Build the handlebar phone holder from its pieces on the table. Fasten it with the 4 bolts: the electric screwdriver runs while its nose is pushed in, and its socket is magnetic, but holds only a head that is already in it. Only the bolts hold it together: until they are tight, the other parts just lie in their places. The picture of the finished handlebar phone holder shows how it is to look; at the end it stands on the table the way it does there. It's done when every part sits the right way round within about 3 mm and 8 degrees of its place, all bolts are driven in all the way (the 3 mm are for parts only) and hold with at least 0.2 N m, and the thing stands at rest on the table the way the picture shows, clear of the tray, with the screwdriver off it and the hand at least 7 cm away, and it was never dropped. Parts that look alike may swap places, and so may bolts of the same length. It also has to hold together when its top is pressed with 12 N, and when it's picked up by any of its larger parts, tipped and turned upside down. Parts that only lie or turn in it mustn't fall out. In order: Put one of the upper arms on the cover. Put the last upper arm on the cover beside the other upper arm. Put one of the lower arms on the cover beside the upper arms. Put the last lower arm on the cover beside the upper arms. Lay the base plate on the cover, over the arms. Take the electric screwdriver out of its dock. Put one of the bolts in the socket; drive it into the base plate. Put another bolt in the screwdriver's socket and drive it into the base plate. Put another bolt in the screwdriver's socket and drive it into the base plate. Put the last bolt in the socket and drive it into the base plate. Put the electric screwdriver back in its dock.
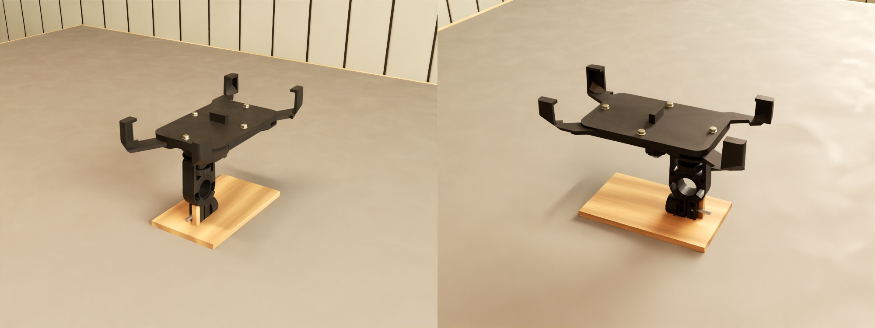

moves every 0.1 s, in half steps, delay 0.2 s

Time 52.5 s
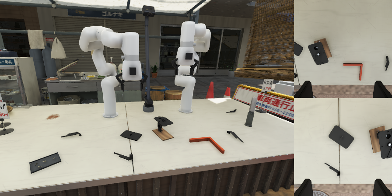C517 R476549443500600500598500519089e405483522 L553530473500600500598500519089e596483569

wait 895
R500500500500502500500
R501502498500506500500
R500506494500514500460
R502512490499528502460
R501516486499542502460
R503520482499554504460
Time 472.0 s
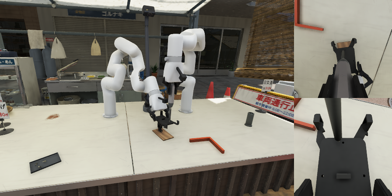C517 R521598458527581448412499453089e453490546 L531550444499600500406499465030e576483541

hold
hold
hold
hold
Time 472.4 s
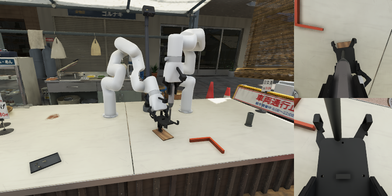C517 R521598458527581448412499453076e453490546 L531550444499600500406499465030e576483541

hold
R500500500500500500490
hold
hold
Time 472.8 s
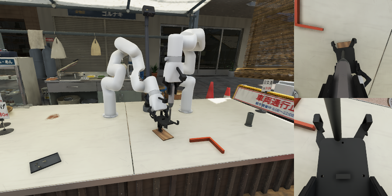C517 R521598458527581448412499453076e453490546 L531550444499600500406499465030e576483541

hold
hold
hold
hold
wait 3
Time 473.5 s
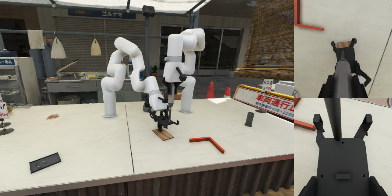C517 R521598458527581448412499453076e453490546 L531550444499600500406499465030e576483541

hold
hold
hold
hold
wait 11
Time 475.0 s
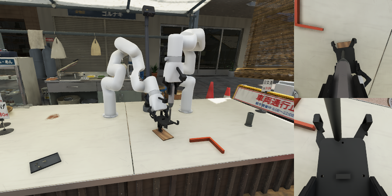C517 R521598458527581448412499453076e453490546 L531550444499600500406499465030e576483541

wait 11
L498498499
L495498496
L491500494
L493504495
hold
L498504499
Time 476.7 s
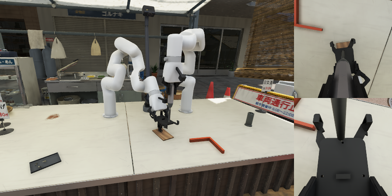C517 R521598458527581448412499453076e453490546 L530550443499600500406499465030e575483540

L500502500
L500502500
L500502500
hold
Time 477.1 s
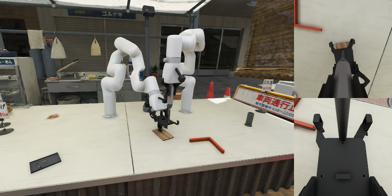C517 R521598458527581448412499453076e453490546 L530551443500600500406499465030e575483540

L500502500
L500502500
hold
L500502500
L500504500
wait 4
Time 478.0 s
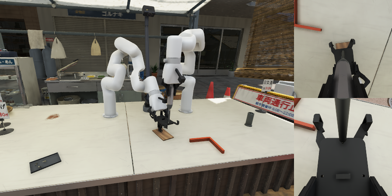C517 R521598458527581448412499453076e453490546 L529551443499600500406499465030e575483540

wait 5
L500500500
L500498500
L502496501
L501494503
hold
L500496500
L498500499
hold
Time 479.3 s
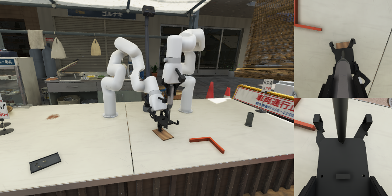C517 R521598458527581448412499453076e453490546 L530551444499600500406499465030e576483540

L500502500
L500502500
hold
L500500500
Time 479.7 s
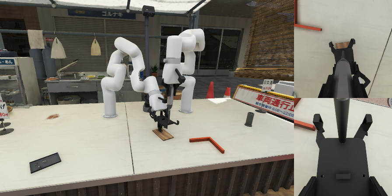C517 R521598458527581448412499453076e453490546 L530552444499600500406499465030e575483540

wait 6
L500500500
L499500502
L499502502
L499502502
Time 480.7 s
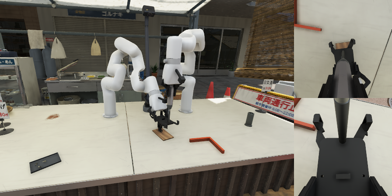C517 R521598458527581448412499453076e453490546 L530552444499600500406499465030e575483540

L499504502
L501506503
L501508503
L503510503
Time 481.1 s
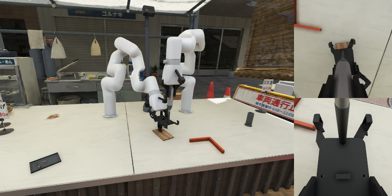C517 R521598458527581448412499453076e453490546 L529553444499600499406499465030e576483541

L501512503
L501512503
hold
L501512503
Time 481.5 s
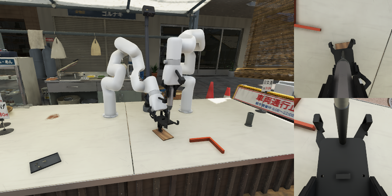C517 R521598458527581448412499453076e453490546 L530554444499600499406499465030e576483541

hold
hold
hold
hold
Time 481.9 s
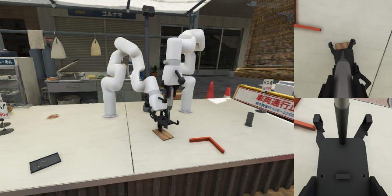C517 R521598458527581448412499453076e453490546 L530554444499600499406499465030e576483541

hold
hold
hold
hold
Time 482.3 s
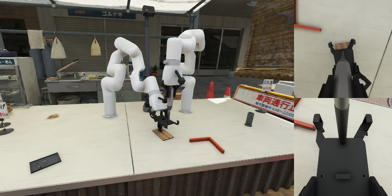C517 R521598458527581448412499453076e453490546 L530554444499600499406499465030e576483541

hold
hold
hold
hold
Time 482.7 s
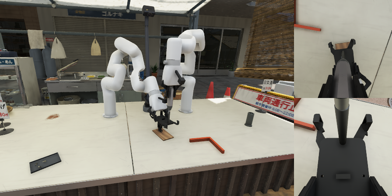C517 R521598458527581448412499453076e453490546 L530554444499600499406499465030e576483541

hold
hold
L502510501
hold
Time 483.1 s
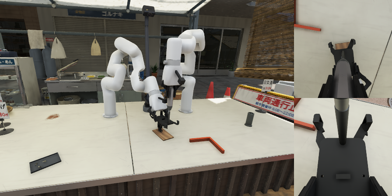C517 R521598458527581448412499453076e453490546 L530554444499600499406499465030e576483541

L502510501
hold
L501512503
hold
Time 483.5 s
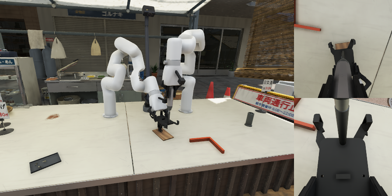C517 R521598458527581448412499453076e453490546 L530554444499600499406499465030e576483541

hold
hold
hold
L502512501
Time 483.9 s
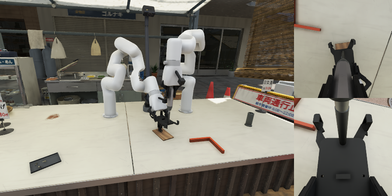C517 R521598458527581448412499453076e453490546 L529554444499600499406499465030e576483541

hold
hold
hold
L503512503
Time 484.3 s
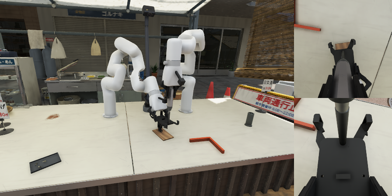C517 R521598458527581448412499453076e453490546 L530555444499600499406499465030e576483540

hold
hold
hold
L501512503
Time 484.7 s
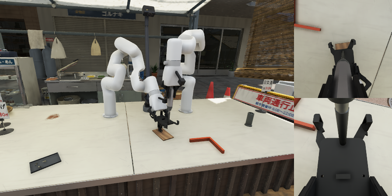C517 R521598458527581448412499453076e453490546 L530555444499600499407499464030e576483541

hold
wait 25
L502508501
L502502501
L501500498
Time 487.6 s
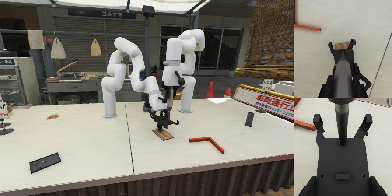C517 R521598458527581448412499453076e453490546 L530555444499600499406499465030e576483541

L501498498
L501494498
L500490500
L500484500
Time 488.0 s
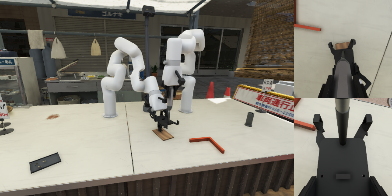C517 R521598458527581448412499453076e453490546 L530554444499600500406499465030e575483540

L501476498
L502468494
R496504500502500501514 L504464489
L510470485
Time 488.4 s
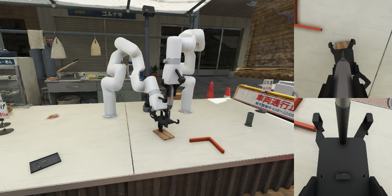C517 R521598458527581448412499453076e453490546 L530550443499600499406499465030e576483540

L512472481
L513474479
L509486482
L508496486
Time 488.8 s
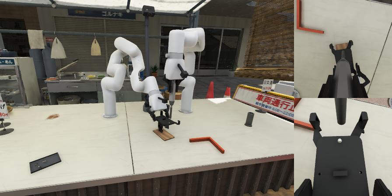C517 R521598458527581448412499453089e453490546 L532544440499600500406499465030e575484538

R500498500 L506496491
R499492504
R496482509
R492470516 L500498500
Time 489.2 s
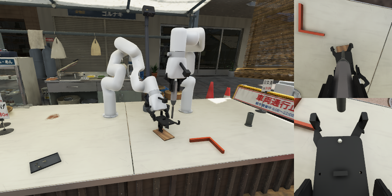C517 R521598459527581448412499453089e452490547 L533544438499600500406499465030e574485536

R487460521
R485448526
R483442528501500503500
R475444525
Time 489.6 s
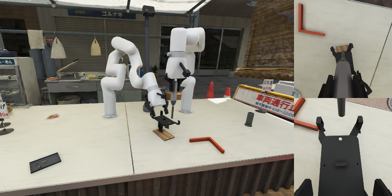C517 R518589463527581448412499453089e443490555 L533544438500600500406499465030e574485536

R465454512502496505460
R454472497503494508460
R439488480503492508460
R426500469505490510500
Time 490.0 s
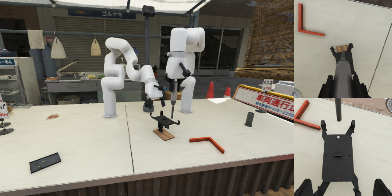C517 R511580466526582450413497450088e431491563 L533544438499600500406499465030e574485536

R415512458506488513460
R415516454506486513460e484486474
R414518451506486511460
R413516448506486511460
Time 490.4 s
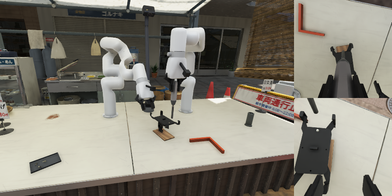C517 R495581458524586455419492442053e425489559 L533544438499600500406499465030e574485536

R412518450506484513466
R414516451506484513500
R413518453506486511500
R412518450506486511500
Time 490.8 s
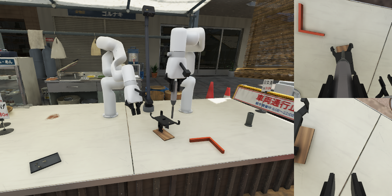C517 R477585448521590461427488433017e422485552 L533544438499600500406499465030e574485536

R412518450506486511500
R418514451505484510500
R415514449506484511500
R415516449507486509500
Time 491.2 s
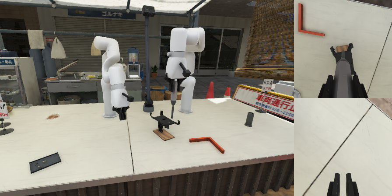C517 R458588437518593468436486425010e422483543 L533544438499600500406499465030e574485536

R413516448507486509500
R413518453507484509500
R418514452505484509500
R414514451507484509500
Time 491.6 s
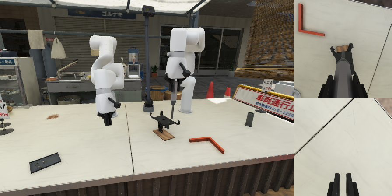C517 R440592427515595475446487417010e422481530 L533544438499600500406499465030e574485536

R414516451507484509500
R412514450507484509500
R416516452508484507500
R415514447508484507500
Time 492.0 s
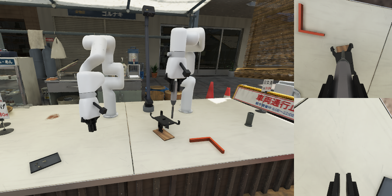C517 R422595416512598481457488410010e422482516 L533544438499600500406499465030e574485536

R413518448508484507500
R413516448508484507500
R412516450508484507500
R414516451507482505500
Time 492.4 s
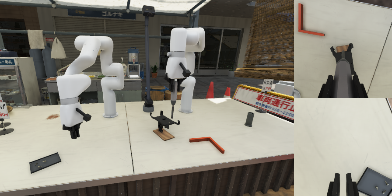C517 R404599405509599489469492405010e420485501 L533544438499600500406499465030e574485536

R415516454507484505500
R418516452509484506500
R429518457507486505500
R439522465505488504500
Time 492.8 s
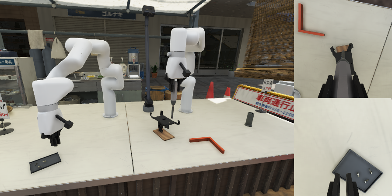C517 R386602395506600495481496402010e415493486 L533544438499600500406499465030e574485536

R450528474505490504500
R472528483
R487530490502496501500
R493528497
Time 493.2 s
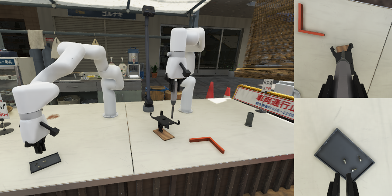C517 R376608389504600500488500401010e411500478 L533544438499600500406499465030e574485536

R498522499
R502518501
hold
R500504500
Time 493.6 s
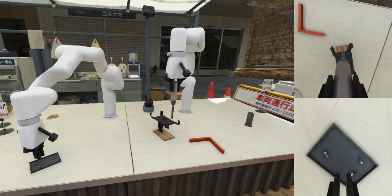C517 R375612389504600500489500401010e410502475 L533544438499600500406499465030e574485536

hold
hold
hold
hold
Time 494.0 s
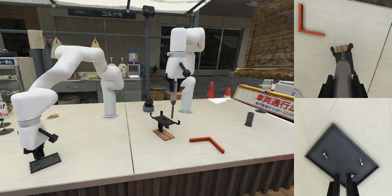C517 R375613389504600500489500401010e410503475 L533544438499600500406499465030e574485536

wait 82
R502500501500498500500
R504500501500492500500
R509500506500482500500
R510498508499472502500
R513498511499462502500
R516500515500456500500
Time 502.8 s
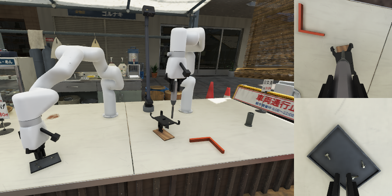C517 R376613390503600500502500400010e410502476 L533544438499600500406499465030e574485536

R516502515501454498500
R514500514500460500500
R512498509500468500500
R510500506500478500500
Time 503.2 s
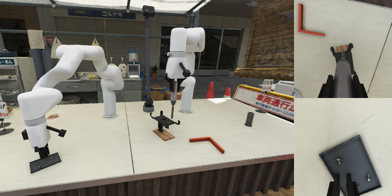C517 R379613393503600501532500405010e410499479 L533544438499600500406499465030e574485536

R502502505500490500500
hold
hold
hold
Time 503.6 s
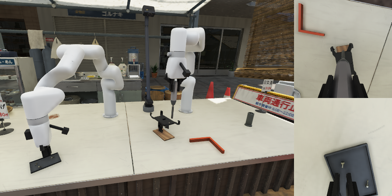C517 R380613394503600501542500409010e410499480 L533544438499600500406499465030e574485536

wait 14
R502502501499500502500
R504506501498502506500
R506512502496504509500
R505516504495504513500
